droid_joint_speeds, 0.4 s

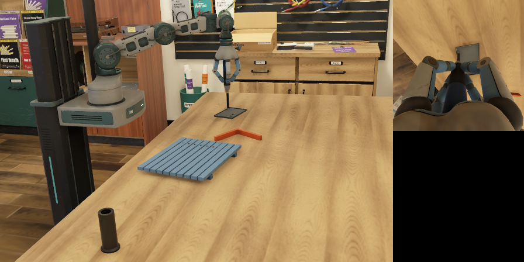R joints -111 79 67 25 10 88 92, 466 433 910, 0 -1 -100, 34 -94 1, 25, tips 0 -22 155, 20 0 155, 0 21 155, -21 0 155. Torso joints 564. Base. Camera 994 -1667 1400, -30 90 -32, 95 30 -5

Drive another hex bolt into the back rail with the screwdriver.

[-0.13, 0.64, -0.58, 1.05, -1.60, -0.75, 0.93, 0.94, 0.000, 0.000, -0.002, -0.003, 0.000, -0.002, 0.000, 0.000, 0.000, 0.000, 0.000, 0.000, -0.005, 0.000, 0.000, 0.000]
